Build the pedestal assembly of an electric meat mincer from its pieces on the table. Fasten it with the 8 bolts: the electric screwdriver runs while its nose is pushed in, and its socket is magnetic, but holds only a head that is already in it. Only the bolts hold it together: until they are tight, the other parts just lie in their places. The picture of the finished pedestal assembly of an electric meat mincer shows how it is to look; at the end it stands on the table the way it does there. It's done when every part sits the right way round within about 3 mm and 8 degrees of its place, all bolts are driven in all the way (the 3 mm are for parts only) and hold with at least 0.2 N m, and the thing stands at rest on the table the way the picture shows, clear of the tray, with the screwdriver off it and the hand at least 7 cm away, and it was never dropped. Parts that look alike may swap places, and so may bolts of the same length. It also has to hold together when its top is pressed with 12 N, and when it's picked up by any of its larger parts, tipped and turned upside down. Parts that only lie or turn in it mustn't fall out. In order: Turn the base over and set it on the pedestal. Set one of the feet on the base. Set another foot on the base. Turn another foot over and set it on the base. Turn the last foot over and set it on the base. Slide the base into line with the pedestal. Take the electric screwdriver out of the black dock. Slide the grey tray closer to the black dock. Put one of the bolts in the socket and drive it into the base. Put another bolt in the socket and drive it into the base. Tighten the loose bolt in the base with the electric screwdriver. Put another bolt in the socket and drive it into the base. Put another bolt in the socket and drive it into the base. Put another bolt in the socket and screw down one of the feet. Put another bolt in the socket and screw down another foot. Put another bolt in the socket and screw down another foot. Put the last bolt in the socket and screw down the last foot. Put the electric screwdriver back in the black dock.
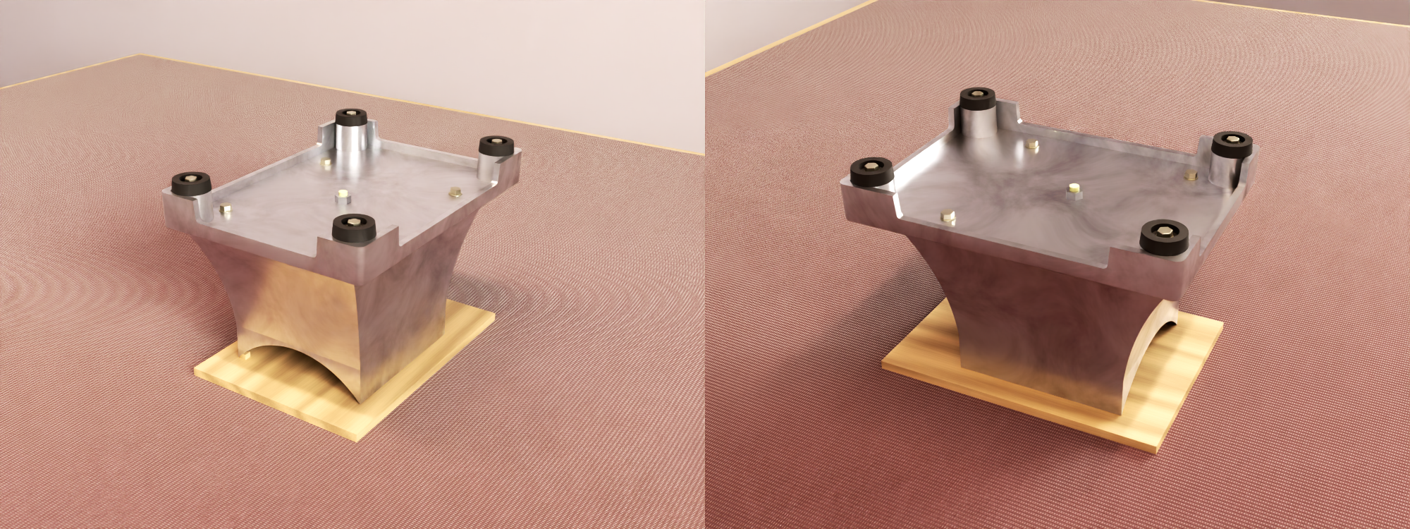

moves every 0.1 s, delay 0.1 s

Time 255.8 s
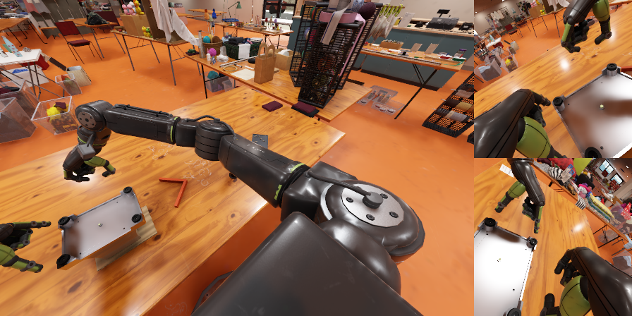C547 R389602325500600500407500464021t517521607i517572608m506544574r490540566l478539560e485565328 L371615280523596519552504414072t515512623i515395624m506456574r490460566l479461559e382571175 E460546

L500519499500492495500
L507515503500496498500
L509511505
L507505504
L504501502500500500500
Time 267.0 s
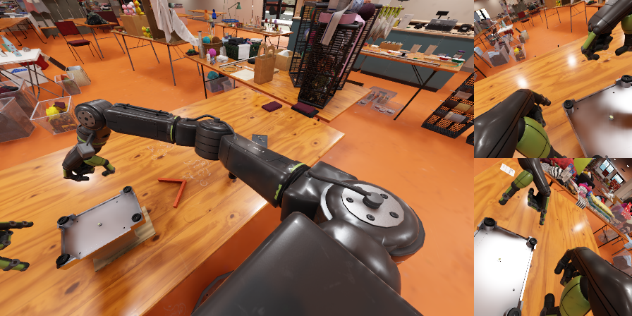C546 R390601325500600500407500464021t517521607i517572608m506544574r490540566l478539560e487564329 L369608280527594522562501421072t515512623i515394624m506456574r490460566l479461559e383568175 E460546

B502453500
B502446501
B502440501
B502437501
B502436501
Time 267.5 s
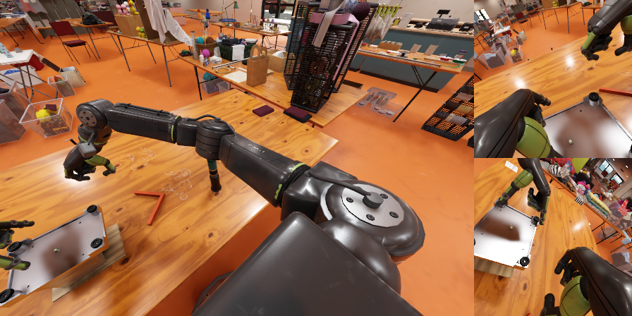C547 R390601326500600500407500464021t517521607i517572608m506544574r490540566l478539560e486564329 L369607280526594521561501421072t515512623i515394624m506456574r490460566l479461559e382568174 E460546

B502438500
B502443500
B502450500
B502459501
B501470501
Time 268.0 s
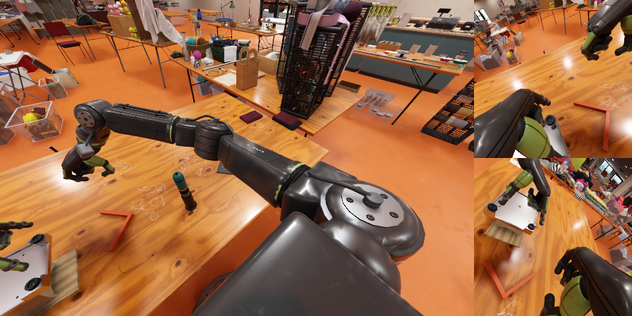C547 R389601325499600500407499464021t517521607i517572608m506544574r490540566l478539560e482564326 L368607279526594521562501421072t515512623i515394624m506456574r490460566l479461559e379568171 E460546

L498500497 B500482500
hold
hold
hold
hold
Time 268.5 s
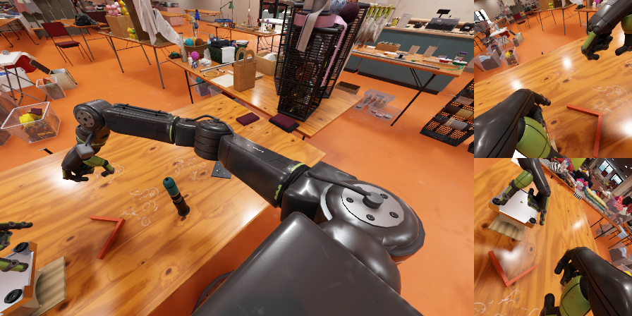C547 R389601325500600500407500464021t517521607i517572608m506544574r490540566l478539560e485564328 L368607279527594522562501421072t515512623i515394624m506456574r490460566l479461559e382568174 E460546

hold
hold
hold
hold
hold
